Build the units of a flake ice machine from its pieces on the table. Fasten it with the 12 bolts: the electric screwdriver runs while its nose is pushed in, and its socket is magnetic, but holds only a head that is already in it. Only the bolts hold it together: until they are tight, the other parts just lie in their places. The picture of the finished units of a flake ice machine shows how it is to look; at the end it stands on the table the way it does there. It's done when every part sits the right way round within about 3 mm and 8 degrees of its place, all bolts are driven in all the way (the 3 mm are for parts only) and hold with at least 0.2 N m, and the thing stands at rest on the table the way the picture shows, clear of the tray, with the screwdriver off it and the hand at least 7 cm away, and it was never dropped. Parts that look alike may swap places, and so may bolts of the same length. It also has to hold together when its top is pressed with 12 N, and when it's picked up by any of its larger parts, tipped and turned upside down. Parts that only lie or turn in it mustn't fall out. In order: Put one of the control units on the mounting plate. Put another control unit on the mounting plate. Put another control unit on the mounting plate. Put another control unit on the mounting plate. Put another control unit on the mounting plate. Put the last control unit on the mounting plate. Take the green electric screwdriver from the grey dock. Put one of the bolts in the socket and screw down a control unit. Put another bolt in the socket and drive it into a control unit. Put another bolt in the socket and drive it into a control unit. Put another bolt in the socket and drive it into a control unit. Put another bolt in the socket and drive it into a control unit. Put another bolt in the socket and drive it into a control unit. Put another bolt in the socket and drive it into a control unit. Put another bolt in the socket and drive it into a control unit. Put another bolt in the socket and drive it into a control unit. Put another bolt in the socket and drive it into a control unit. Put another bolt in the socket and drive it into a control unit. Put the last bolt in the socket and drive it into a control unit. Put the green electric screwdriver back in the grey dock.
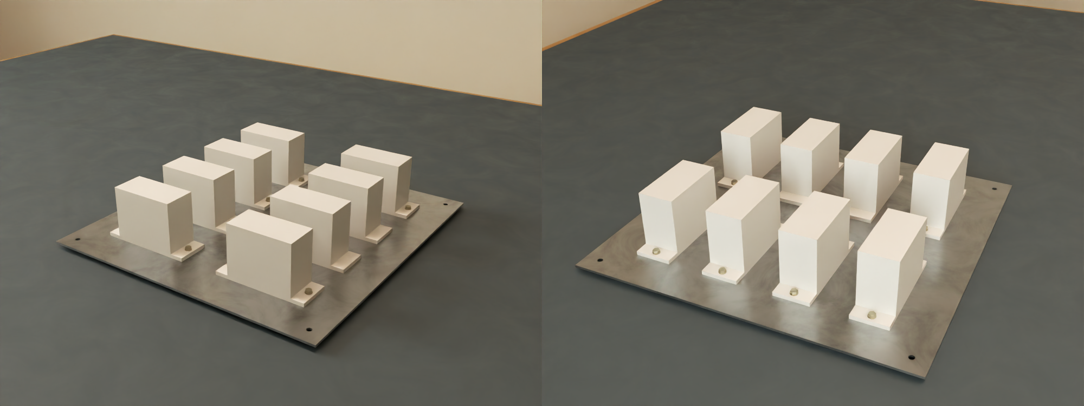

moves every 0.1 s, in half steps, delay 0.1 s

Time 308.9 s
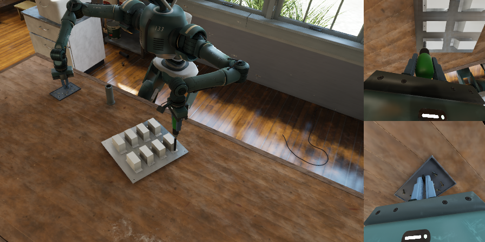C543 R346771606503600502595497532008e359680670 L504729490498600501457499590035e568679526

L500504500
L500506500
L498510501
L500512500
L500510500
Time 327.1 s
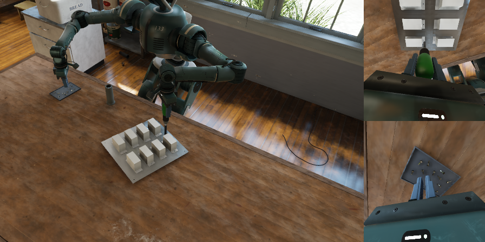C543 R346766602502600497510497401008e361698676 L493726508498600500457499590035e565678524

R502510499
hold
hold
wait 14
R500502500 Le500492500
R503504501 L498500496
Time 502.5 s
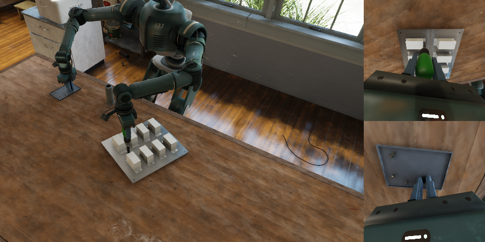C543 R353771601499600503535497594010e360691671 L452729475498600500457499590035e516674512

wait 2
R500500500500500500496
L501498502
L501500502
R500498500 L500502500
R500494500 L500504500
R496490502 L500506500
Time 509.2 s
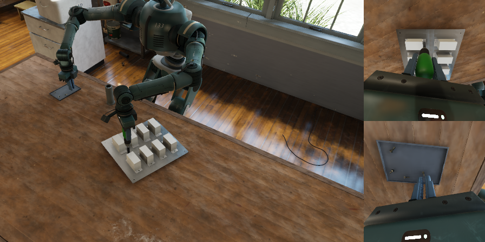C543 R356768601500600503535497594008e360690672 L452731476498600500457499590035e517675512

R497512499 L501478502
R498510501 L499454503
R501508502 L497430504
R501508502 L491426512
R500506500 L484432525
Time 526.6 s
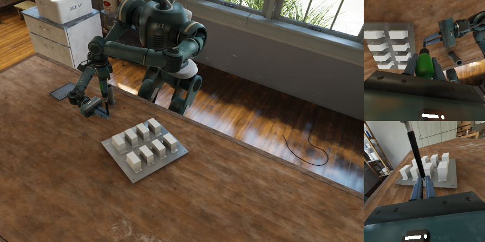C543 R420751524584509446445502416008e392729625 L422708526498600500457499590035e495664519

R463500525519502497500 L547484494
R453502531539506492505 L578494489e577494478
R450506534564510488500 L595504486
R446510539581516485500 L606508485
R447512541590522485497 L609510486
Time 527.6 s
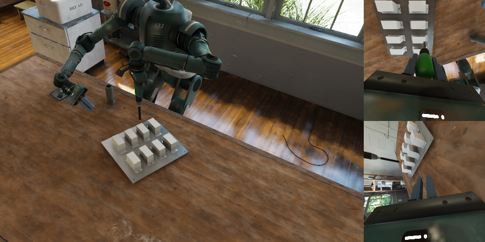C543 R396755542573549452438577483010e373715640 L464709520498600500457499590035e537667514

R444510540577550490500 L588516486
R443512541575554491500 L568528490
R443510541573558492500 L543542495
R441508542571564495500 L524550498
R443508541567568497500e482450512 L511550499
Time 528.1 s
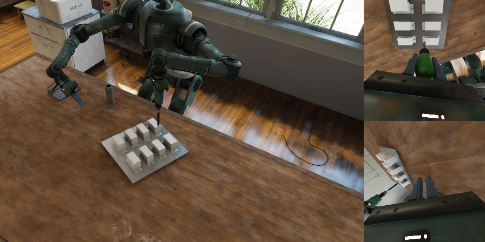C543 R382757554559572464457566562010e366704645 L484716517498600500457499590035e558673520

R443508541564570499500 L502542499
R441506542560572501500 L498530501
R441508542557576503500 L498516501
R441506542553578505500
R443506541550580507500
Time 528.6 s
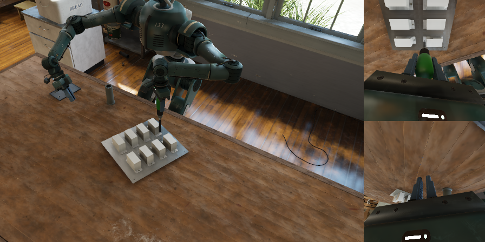C543 R367758565540589478513519597010e362692648 L485726517498600500457499590035e559675521

R441506542544582510500
R441506542539586513500 L500498500
R441506542536586516500
R443506541531586519500
R444506540525586520500
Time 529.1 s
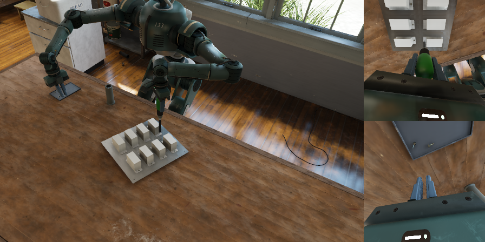C543 R352760575519598492577490563010e360685650 L485726517498600500457499590035e559675521

R450512534520574519500
R465528524512552514500
R482536512507528508500
R494534506504512503500
R498524501
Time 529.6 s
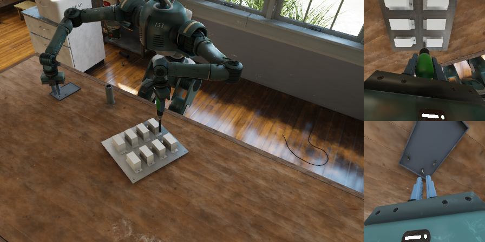C543 R342765582503600501599497511010e360684650 L485726517498600500457499590035e559675521

hold
hold
hold
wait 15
R501500502
R500502504e499492503 L497500499
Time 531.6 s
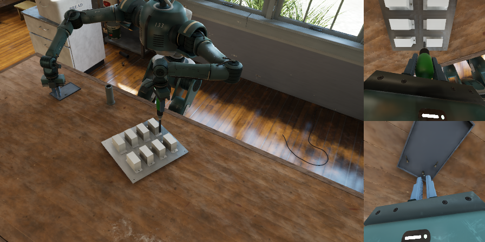C543 R341768582503600502599497510010e361686649 L485726517498600500457499590035e559675521

R499502507 L496502497
R498502513 L494502497
R497504520498498501500 L492502498e494492497
R496506523 L496504500
R497508520 L498504501
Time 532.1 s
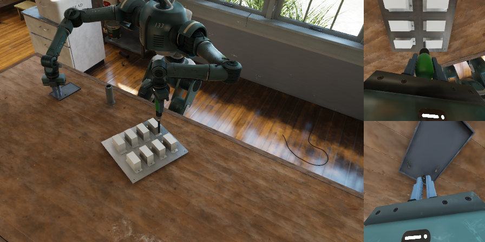C543 R341769585503600501599497511010e360684651 L484727516498600500457499590035e558675520

R498508513 L500506500
R498508505 L500506500
R498508501 L500504500
R500508500
L500500500
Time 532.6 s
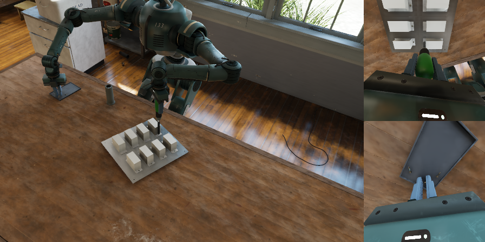C543 R340771587503600501599497511010e360685653 L484728516498600500457499590035e558675520

hold
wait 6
R500500500500500500496
hold
L500500500
L500502500
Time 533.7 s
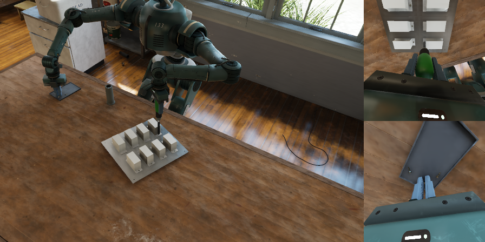C543 R341771587503600501599497511007e360685653 L484728516498600500457499590035e558675520

R501496502 L500504500
R503492505 L500506500
R505488509 L500508500
R507492512 L502512499
R509500513
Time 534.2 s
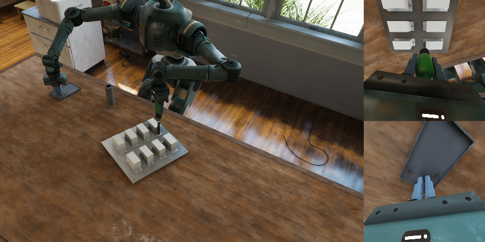C543 R341770588503600501599497511006e360684655 L484729516498600500457499590035e558676520

R507506512
R503510505 L500508500
R500510500
hold
R499502498502500499504 L502508499
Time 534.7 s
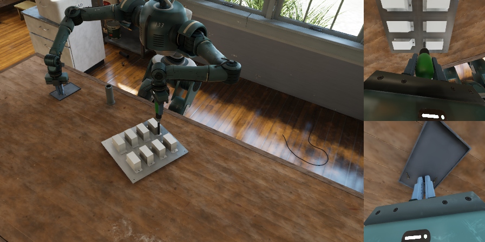C543 R342771591503600501599497511006e359684657 L484730516498600500457499590035e558676520

hold
R502500499500500500500
hold
R500498500
R499496498 L500508500
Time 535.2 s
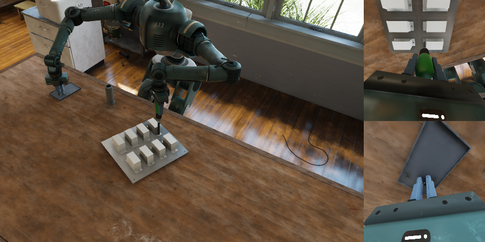C543 R343771590503600501599497511010e359685657 L484730516498600501457499590035e558676520

R499490498
R500484496500500500503
R502484483
R504490466
R505496468
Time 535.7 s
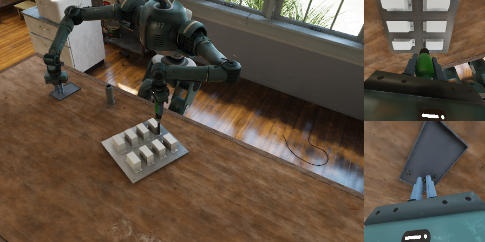C543 R343768589503600501599497511010e359684656 L484730516498600500457499590035e558676520

R503500485500500500503 L500508500
R501500497500500500496 L501508502
hold
hold
L502508499
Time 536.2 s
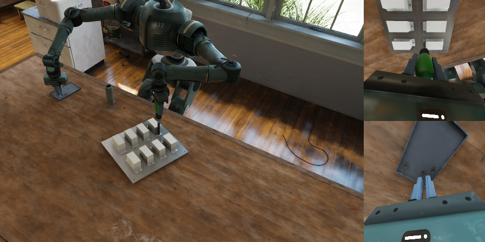C543 R343768585503600501599497511009e360684652 L484730516498600500457499590035e558676520

hold
hold
L500508500
hold
hold
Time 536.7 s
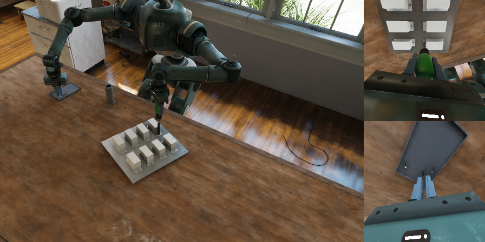C543 R343768585503600501599497511009e360684652 L484730516498600500457499590035e558676520

hold
hold
L502508499
hold
hold
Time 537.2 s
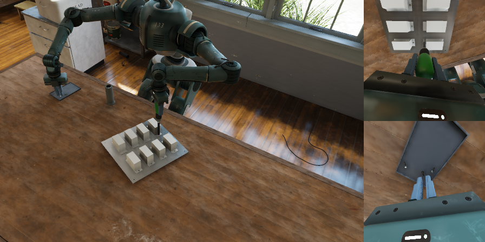C543 R343768585503600501599497511009e360684652 L484730516498600500457499590035e558676520

L501508502
hold
hold
hold
L502508499
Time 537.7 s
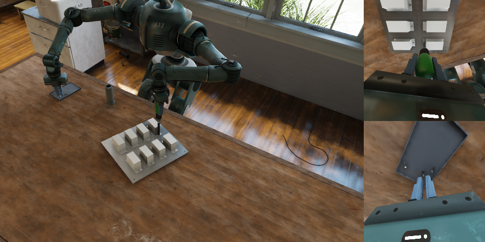C543 R343768585503600501599497511009e360684652 L484731516498600500457499590035e558676520

hold
hold
L500508500
hold
hold
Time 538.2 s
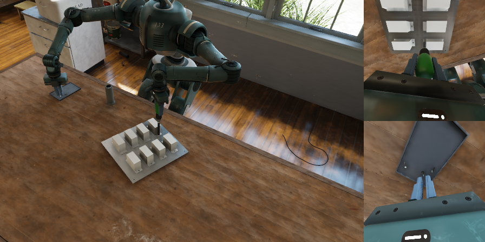C543 R343768585503600501599497511009e360684652 L484731516498600500457499590035e558676520

hold
hold
hold
hold
hold
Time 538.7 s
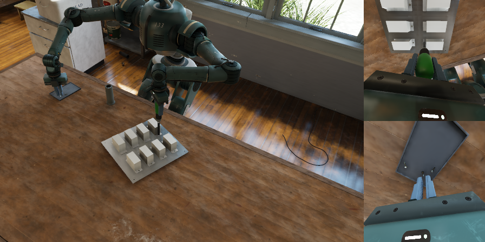C543 R343768585503600501599497511009e360684652 L484731516498600500457499590035e558676520

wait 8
R500502500
R499506503 L503502501
R498510505 L503492501
R498510505500498500500 L502478499
R499508503 L502458499
R500508500 L500432500
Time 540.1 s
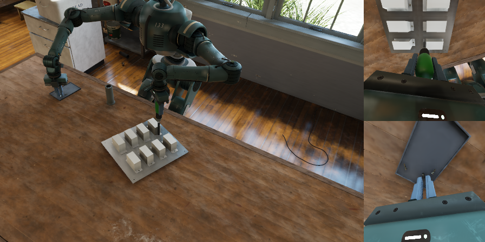C543 R343770586503600502599497511009e360685653 L484729516498600501457498590035e559676521

R500510500 L492424502
R500508500 L474430503
R500506500 L453444506e451470481
R500504500 L426460511
L408472516
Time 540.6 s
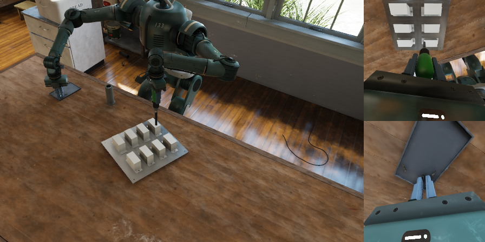C543 R343771586503600501599497512009e360686652 L479712516498600501457499590035e552670518

L399478519
L397478520
L395476521
L397478520
L401480520
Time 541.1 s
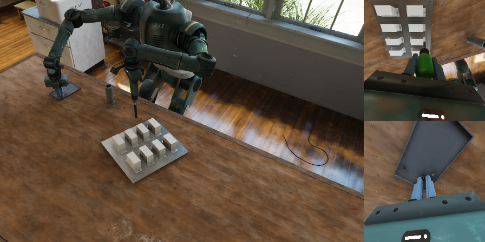C543 R343771586503600502599497512009e360686653 L453706521499600501457499590035e526664513

L400480518
L399478519e402478522
L408484516
R500502500 L438500511
L466512505
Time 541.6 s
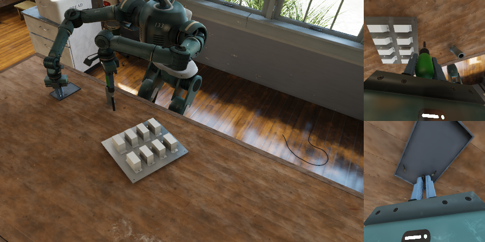C543 R343771586503600501599497512009e360686652 L428701527499600501457499590035e500659518

L487510501
hold
hold
hold
hold
hold
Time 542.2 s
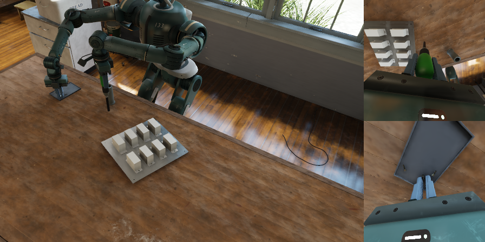C543 R343771586503600502599497512009e360686652 L423703527498600500457499590035e496660519

hold
hold
R500502500500500500491
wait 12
R498498501
R498490501
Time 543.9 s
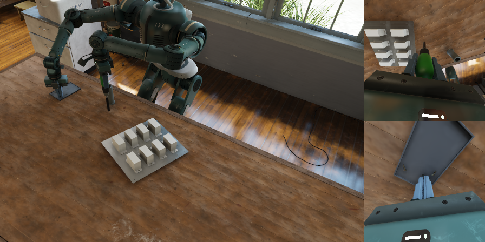C543 R343771586503600502599497512002e360686652 L423703527498600500457499590035e496660519

R502476499499496498500
R509464495498490496500
R521464484493472492500
R539476472488448486500
R554488461480428481500
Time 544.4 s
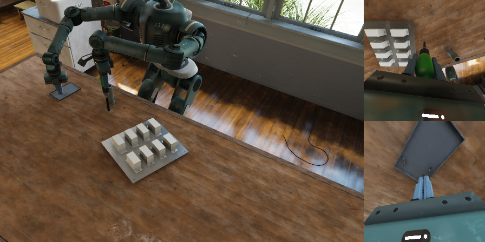C543 R346765584507600499596494526002e360683654 L423703527498600500457499590035e496660519

R560492455475418480500
R559492454470416482500
R560492455466416484500
R561492453461418487500
R561492453457420487500
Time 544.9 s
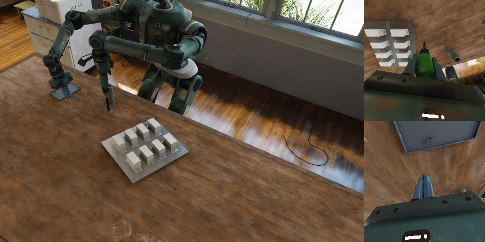C543 R361762573528595487552496585002e360688652 L423703527498600500457499590035e496660519

R561490453452420492500
R561490453449422494500
R561490453445426496500
R560490455442428498500
R560488455436432501500
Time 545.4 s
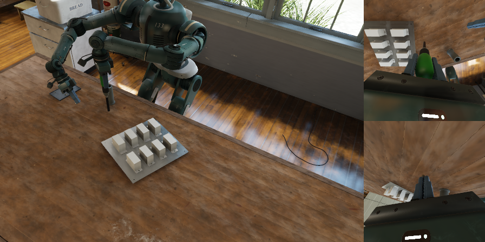C543 R377760561548583473486538592002e363697648 L423703527498600500457499590035e496660519

R560490455433434503500
R560490455431438504500
R560488455429442507500
R559486454425446509500
R559488454422450509500
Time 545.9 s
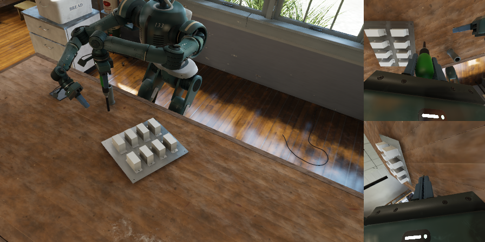C543 R392758549565564459445576533002e368707643 L423703527498600500457499590035e496660519

R557490455421454510500
R558488456418458513500
R558486456415462515500
R557486455415468515500
R555488456415472515500
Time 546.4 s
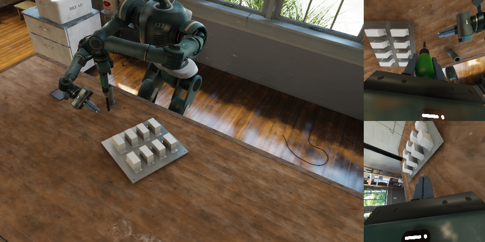C543 R407755536578538450439564454002e377719636 L423703527498600500457499590035e496660519

R555486458415476515500
R549488464424484515500
R541492471436490512500
R529494477453494510500
R519494485469496506500
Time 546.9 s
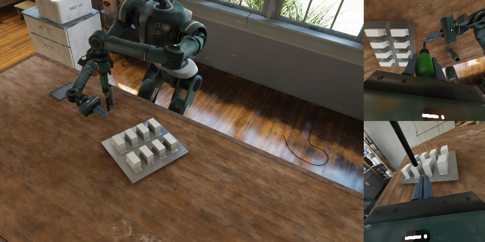C543 R419752526583513446445512418002e390728627 L423703527498600500457499590035e496660519

R510496492484498504500
hold
hold
R498500501500500500500
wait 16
L499502498
L498506496
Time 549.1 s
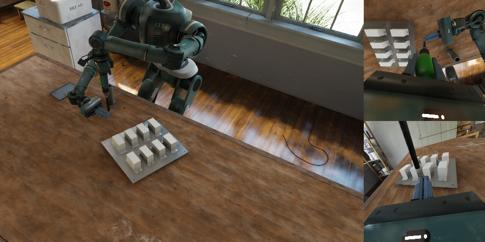C543 R421751524584509446445502416002e393728624 L423703527498600500457499590035e496660519

L495514496
L493516495
L494514494
R500498500 L498510496
L500508500
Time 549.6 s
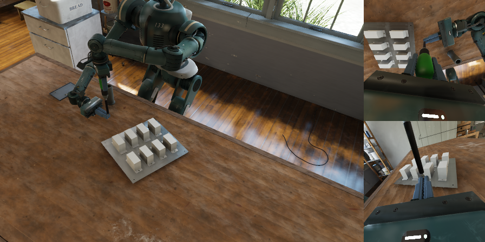C543 R421751524584509446445502416002e393728624 L422706526498600500457499590035e495662519

L500508500
R500500500 L500508500
L500512500
L500514500
L500514500
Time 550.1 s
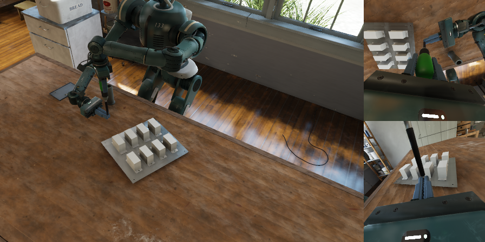C543 R421752524583510446445502416002e393728624 L422708526498600500457499590035e495663519

L500512500
hold
hold
L502506499
L502502499
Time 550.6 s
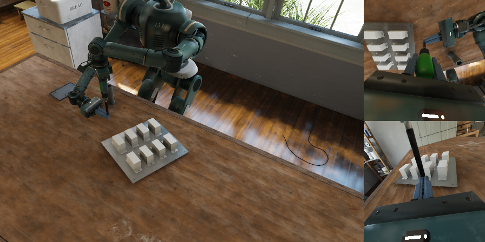C543 R421752524583510446445502416001e393728624 L422709526498600501457499590035e495663518

L500498500
L501498502
hold
hold
L500504500
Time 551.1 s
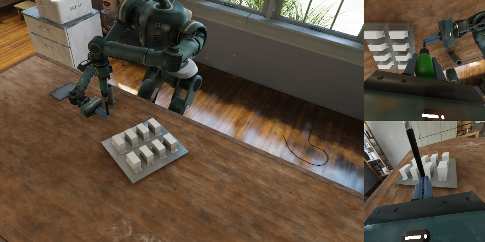C543 R421751524584510446445502416001e393728624 L422708526498600500457499590035e495663519

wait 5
L500502500
L500500500
L500496500
L503490501
L504484503
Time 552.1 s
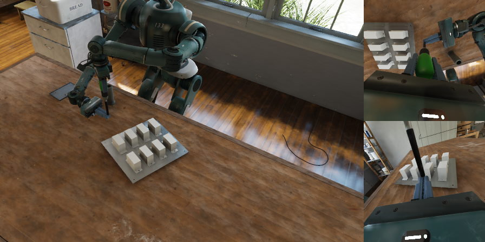C543 R421751524584509446445502416001e393728624 L422708526498600500457499590035e495663519

L506480506
L506478506
L506482506
L505486504
hold
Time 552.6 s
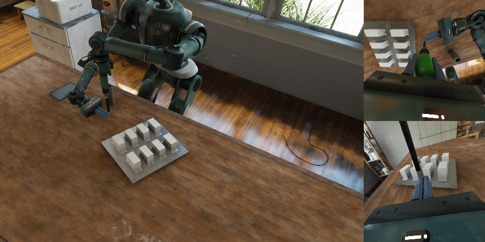C543 R421751524584509446445502416001e393728624 L423704527498600500457499590035e496661519

hold
hold
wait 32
R500500500501500502500
R500500500503500505500
R498500501505500509500
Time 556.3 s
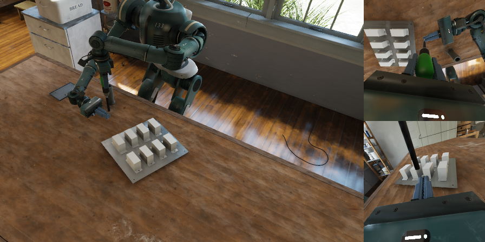C543 R421751524583510446445502416002e393728624 L423703527498600500457499590035e496661519

R499500503508500514500
R498498501510500518500
R498498501510500518500
R498500501508500514500
R498500501507500512500
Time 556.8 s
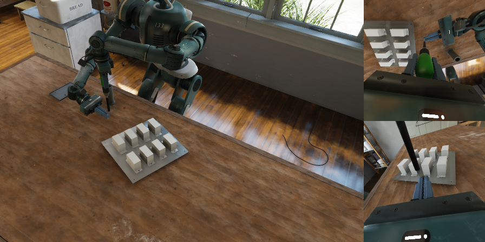C543 R420751524581525447445501416002e388726626 L423703527498600500457499590035e496661519

R498500501507500508500
R500498500505500504500
hold
hold
hold
